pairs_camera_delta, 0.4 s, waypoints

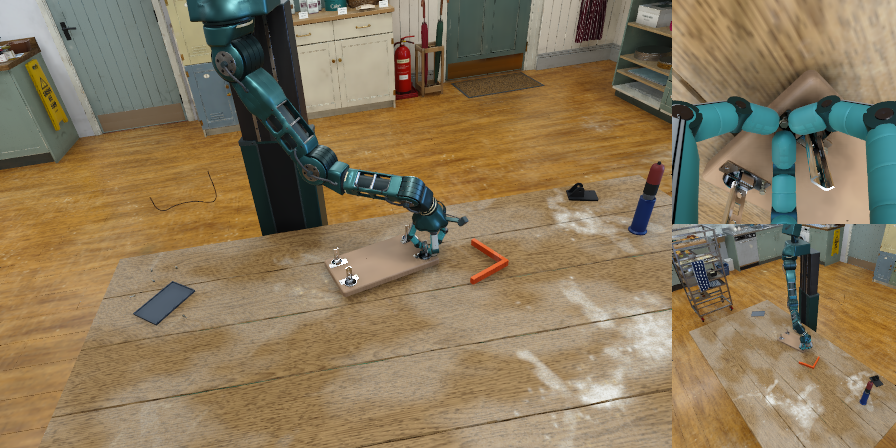R 273 77 1329, 11 82 56, -81 40 -43, 9, tips 0 -13 137, 11 6 137, -11 6 136. Base. Camera 870, -11 -82 -56

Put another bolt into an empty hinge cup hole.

position x=+0 y=-3 z=-3 rotation rx=+1.9 ry=-3.9 rz=+5.2 grip=+5 thumb thumb_x=+0 thumb_y=-3 thumb_z=+0 index index_x=+3 index_y=+1 index_z=+0 middle middle_x=-2 middle_y=+2 middle_z=+0 | base forward=+0 left=+0 turn_left=+0.0
